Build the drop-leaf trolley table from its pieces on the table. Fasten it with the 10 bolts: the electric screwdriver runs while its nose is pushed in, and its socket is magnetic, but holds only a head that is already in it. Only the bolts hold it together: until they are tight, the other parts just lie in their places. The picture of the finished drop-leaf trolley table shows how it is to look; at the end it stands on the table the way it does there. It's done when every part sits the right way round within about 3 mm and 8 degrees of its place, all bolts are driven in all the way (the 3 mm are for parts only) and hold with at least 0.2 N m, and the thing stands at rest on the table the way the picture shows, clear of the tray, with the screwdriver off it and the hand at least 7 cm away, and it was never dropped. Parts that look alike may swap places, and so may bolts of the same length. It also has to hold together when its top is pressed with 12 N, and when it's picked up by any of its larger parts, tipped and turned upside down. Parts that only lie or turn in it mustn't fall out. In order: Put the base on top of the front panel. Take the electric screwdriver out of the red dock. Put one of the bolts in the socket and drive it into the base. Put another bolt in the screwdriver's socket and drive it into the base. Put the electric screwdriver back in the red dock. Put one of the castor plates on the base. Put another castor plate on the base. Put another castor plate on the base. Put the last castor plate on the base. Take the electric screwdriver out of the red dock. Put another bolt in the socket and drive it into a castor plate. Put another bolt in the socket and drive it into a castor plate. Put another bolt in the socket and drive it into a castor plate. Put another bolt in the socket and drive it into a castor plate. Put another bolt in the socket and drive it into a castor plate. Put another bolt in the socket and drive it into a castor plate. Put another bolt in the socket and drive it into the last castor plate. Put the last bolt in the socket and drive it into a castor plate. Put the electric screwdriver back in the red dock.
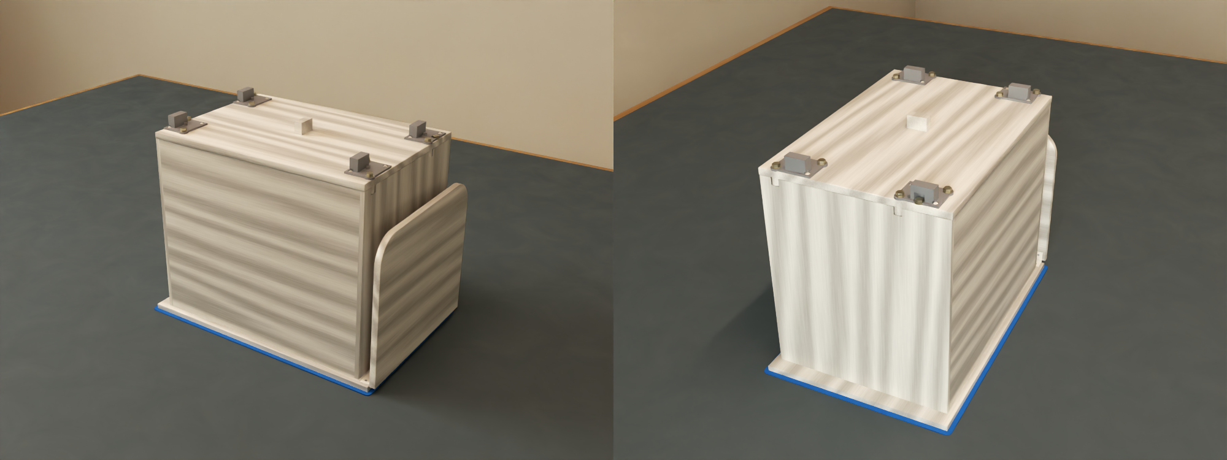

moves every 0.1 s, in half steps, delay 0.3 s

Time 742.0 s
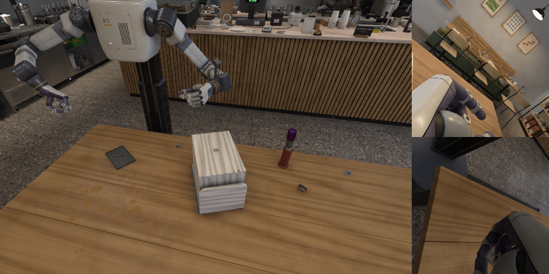C538 R326632462506586450573530562000t518542605i519554607m507545563r490543556l478542551e267575537 L477596440401509488488505599008t515470624i516437625m507457574r490460566l479461559e505608549

hold
hold
hold
hold
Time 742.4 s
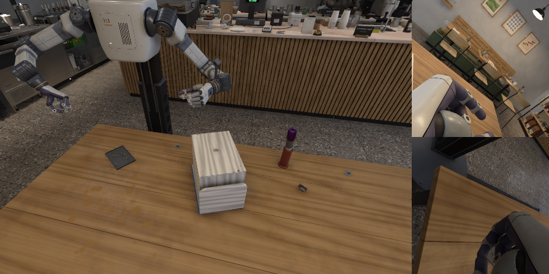C538 R325632462507586450573530562000t518542605i519554607m507545563r490543556l478542551e267575537 L476596440401510488488505599008t515470624i516437625m507457574r490460566l479461559e505608549

hold
hold
Lt500505501i499493502
Lt500519502i499478502
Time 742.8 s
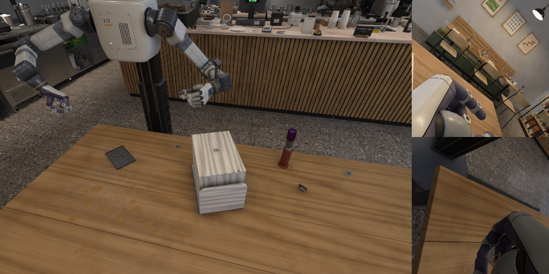C538 R325632462506586450573530562000t518542605i519554607m507545563r490543556l478542551e267575537 L477596440401509488488505599008t515470624i516437625m507457574r490460566l479461559e505608549

Lt500533501i499466500
Lt500535498i500468497
Lt500525496i501478496
hold
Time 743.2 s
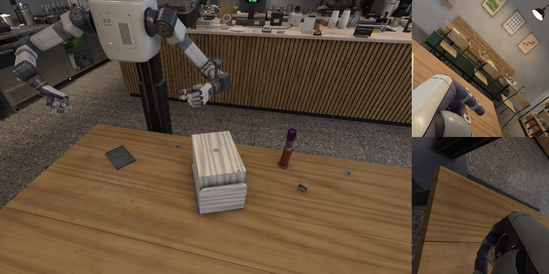C538 R325632462506586450573530562000t518542605i519554607m507545563r490543556l478542551e267575537 L477596440401509488488505599036t515487627i514416627m507457574r490460566l479461559e505608549

hold
hold
hold
Lt500492502i499508502
